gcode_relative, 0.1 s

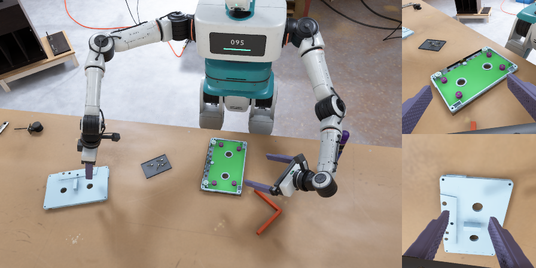R 555 -522 109, 11 -29 -95, 97 22 4, 67. L 507 123 154, -43 -73 -53, -86 51 0, 128. Base. Camera 1151 72 1210, -59 -14 -80, -16 99 -5

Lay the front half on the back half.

T1 G91 G1 X9.7 Y-20.1 Z0.3 A-0.8 B-0.2 C0.8 S66.9
